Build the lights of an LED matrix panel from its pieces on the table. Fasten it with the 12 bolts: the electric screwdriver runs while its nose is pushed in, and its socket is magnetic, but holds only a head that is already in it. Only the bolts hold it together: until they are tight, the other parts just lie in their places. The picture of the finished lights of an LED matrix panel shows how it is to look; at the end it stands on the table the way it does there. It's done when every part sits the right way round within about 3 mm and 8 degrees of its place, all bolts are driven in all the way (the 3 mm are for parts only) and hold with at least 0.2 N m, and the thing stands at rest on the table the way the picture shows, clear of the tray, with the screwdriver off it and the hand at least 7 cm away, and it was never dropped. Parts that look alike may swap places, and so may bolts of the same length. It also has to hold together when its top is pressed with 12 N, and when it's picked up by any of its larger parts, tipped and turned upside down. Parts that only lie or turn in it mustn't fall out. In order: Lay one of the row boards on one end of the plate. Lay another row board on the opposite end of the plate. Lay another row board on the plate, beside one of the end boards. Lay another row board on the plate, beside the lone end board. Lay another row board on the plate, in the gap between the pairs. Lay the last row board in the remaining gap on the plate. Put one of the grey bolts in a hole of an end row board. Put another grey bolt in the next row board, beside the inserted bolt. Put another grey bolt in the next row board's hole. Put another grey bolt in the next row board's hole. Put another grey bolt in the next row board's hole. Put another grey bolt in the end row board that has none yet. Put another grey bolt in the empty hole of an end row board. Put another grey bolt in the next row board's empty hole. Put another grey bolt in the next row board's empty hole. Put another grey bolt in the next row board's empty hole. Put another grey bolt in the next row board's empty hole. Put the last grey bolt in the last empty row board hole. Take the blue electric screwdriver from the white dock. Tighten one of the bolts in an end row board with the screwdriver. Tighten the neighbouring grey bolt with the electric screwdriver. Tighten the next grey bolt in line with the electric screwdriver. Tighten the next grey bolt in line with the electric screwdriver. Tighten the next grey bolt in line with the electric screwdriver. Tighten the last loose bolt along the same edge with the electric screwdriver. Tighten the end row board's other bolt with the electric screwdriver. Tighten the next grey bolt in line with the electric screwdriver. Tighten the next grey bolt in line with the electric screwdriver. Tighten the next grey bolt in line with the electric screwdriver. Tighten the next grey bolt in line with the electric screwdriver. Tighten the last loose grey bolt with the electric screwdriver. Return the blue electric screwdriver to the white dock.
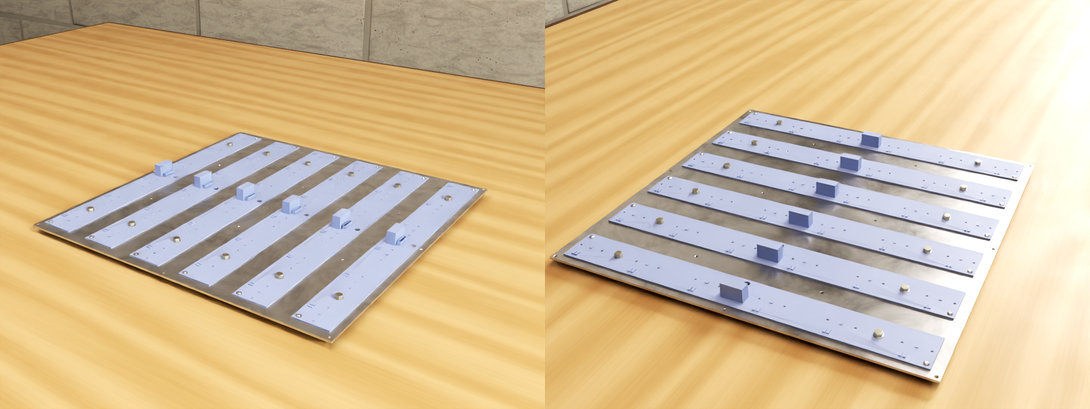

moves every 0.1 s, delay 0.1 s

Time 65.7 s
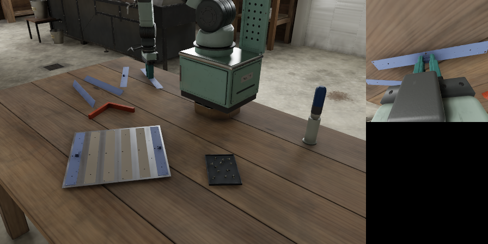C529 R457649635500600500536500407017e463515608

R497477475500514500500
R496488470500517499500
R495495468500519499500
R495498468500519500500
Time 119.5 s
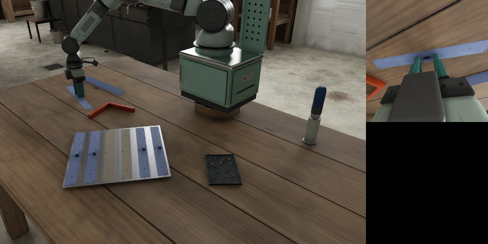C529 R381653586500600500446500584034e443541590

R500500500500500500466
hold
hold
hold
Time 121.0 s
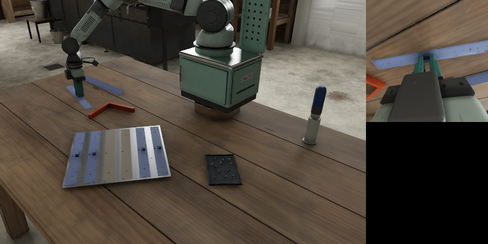C529 R381652586500600500446500584017e443541590

R506473490500501500500e506475500
R512471481500502500500
R520479469500503500500
R526489460500504499500
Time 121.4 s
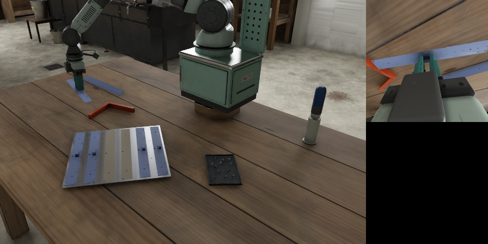C529 R385642580499600500448500585017e446530590

R529495456500504499500
R529498457500505500500
R528499456500505500500
R528500456500504499500
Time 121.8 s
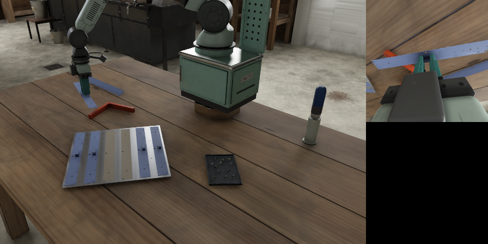C529 R398639561499600500454500589017e447519578

R528500457500504499500
R528500456500505500500
R526500457500505500500e505490469
R527501456500504500500
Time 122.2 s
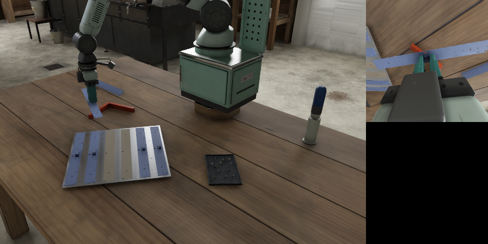C529 R410640542500600500460500592017e449513563

R527501456499504500500
R529501454499504500500
R530500454500505500500
R528499455500505500500
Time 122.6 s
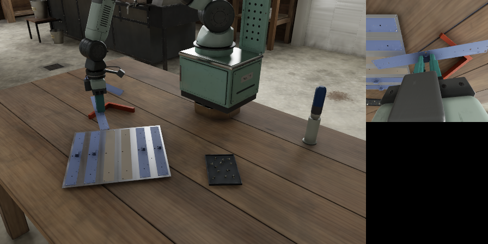C529 R422640522500600500466500594017e452509547

R528500454500504499500
R527501455500504499500
R526500456500504500500
R527500456500505500500
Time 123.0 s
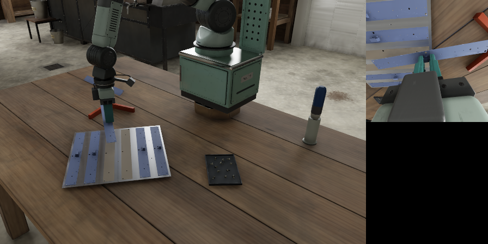C529 R434640502500600500473500596017e458508530

R527500455500505500500
R527500457500504500500
R528501459499504500500
R525505464499504500500
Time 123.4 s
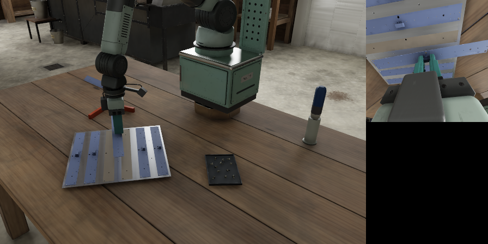C529 R447640481500600500481500598017e469509511

R517513474500503500500
R511517483
R504514494
R500509499
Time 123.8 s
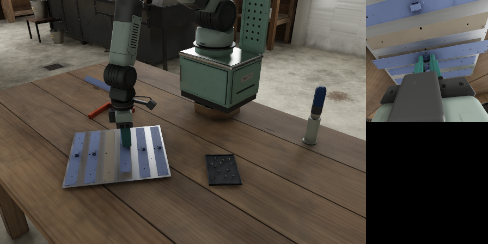C529 R452645473500600500483500599017e472513504

R499505500
hold
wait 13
R500503500
R501506500
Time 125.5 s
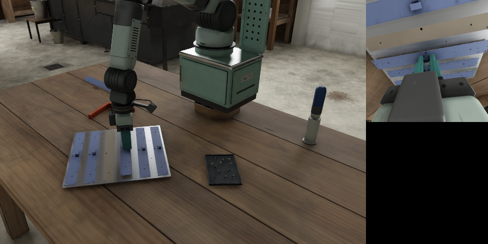C529 R452647473500600500483500599017e471515503

R501506500
R501505500
R501505500
R500504499
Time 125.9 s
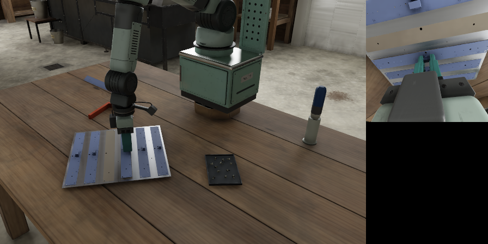C529 R453650473500600500483500599017e471517502

hold
hold
hold
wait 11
R500500500500500501515
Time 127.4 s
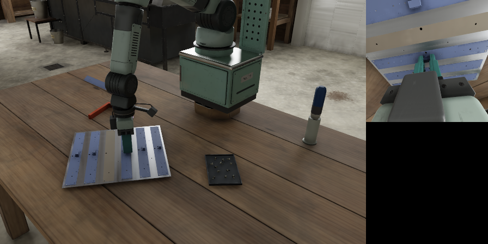C529 R453651473500600500483500599017e471518502

R500500500500500501511
hold
hold
hold
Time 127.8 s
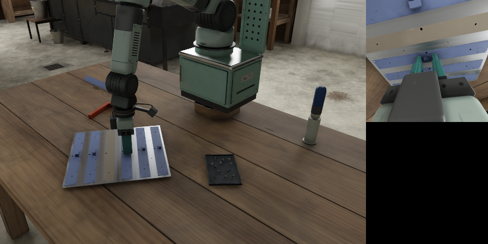C529 R453651473499600500483500599028e472518501

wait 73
R500495500
R500488502
R497479509500502500500e498482516
R493473519500503500500
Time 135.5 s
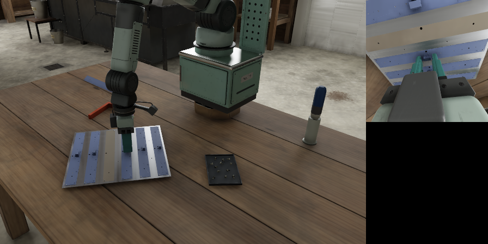C529 R453648473499600500483500599028e472515502

R488478532500505500500
R484487543500507499500
R481495548500509499500
R481498546500509500500
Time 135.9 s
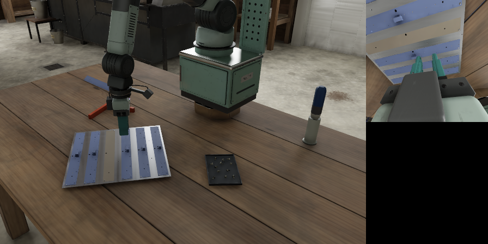C529 R447639489500600500493500600028e467505517

R481500546500508500500
R480500548500508500500
R481501548500509500500
R481501547500509500500
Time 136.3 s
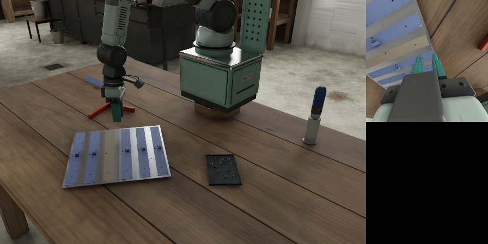C529 R439639507499600500504500600028e462504527

R481500548500508500500
R481500549501508500500
R481500548501508500500
R480500549500509500500
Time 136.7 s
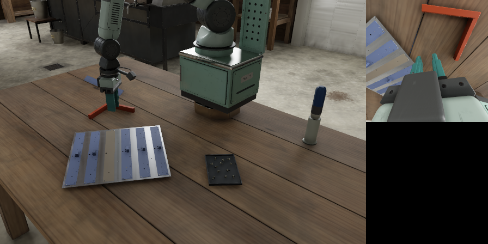C529 R431639528499600500517500599028e457504542

R480500548500509500500
R481500550500509500500
R481499549500508500500
R480499548500508500500
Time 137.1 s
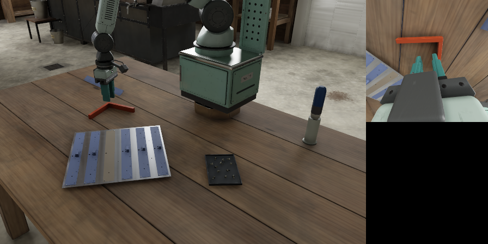C529 R422639552500600500531500595028e453505562

R480499549500508500500
R482499547501508500500e499507534
R482500546501509500500
R480500547500509500500
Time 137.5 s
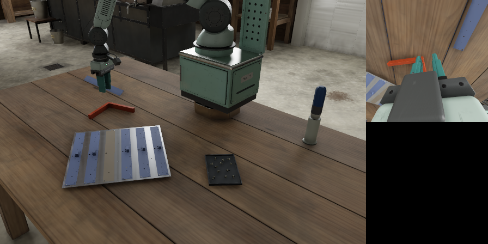C529 R414638573500600500543500590028e453509578

R481500547500508500500
R482500549500508500500
R483500548500508500500
R483500549500509501500
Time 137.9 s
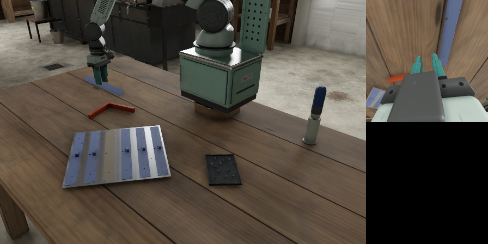C529 R406638595500600500554500584028e453515590

R484502546500509501500
R485503546501508500500
R487505539501507500500
R489506530500505500500
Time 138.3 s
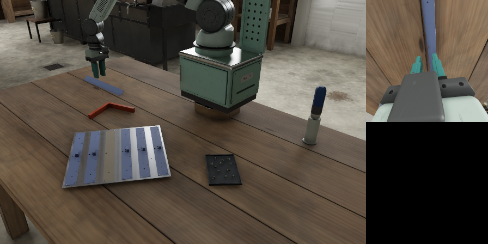C529 R399639615500600500564500577028e453523599

R493508517
R496509505
hold
R500502500
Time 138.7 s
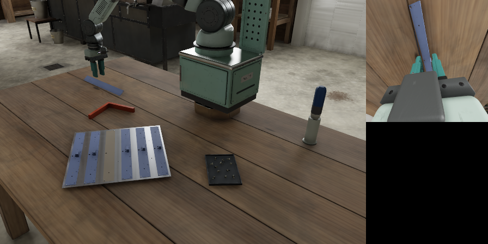C529 R396643621500600500567500575028e452528602

hold
hold
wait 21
R499502500500501500500
R498505500
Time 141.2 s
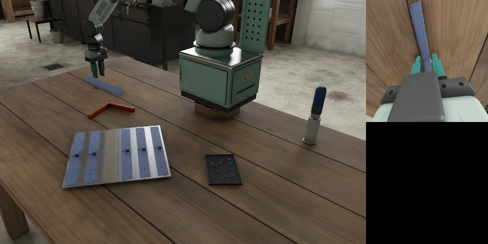C529 R396643621500600500567500575028e452528602

R498509500
R499512500
R500513500
R500512500
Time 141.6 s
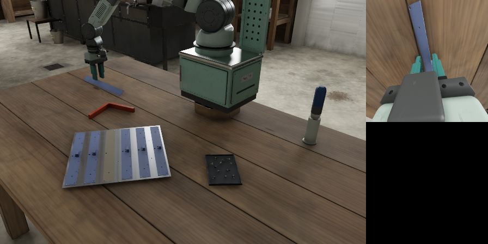C529 R396647621500600500567500574028e451532602

R501512500
R501510500
R500506500
hold
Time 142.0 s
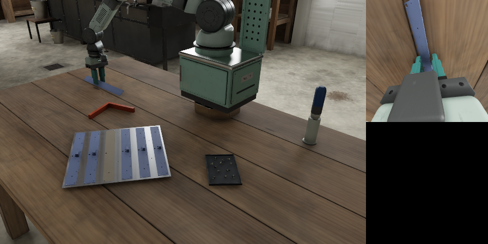C529 R396652621500600500567500574028e450535602

hold
R500500500500500500496
hold
hold
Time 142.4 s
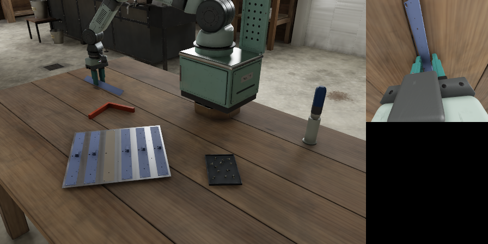C529 R396652621500600500567500574026e450535602

R500500500500500500496
hold
R500500500500500500496
hold
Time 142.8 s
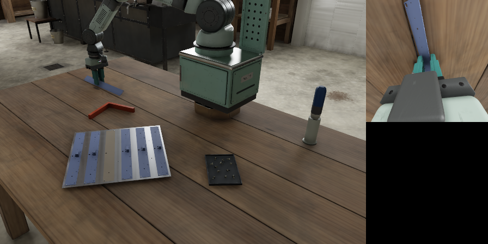C529 R396652621500600500567500574017e450535602

R500501500500500500496
hold
R500502500500501500496
hold
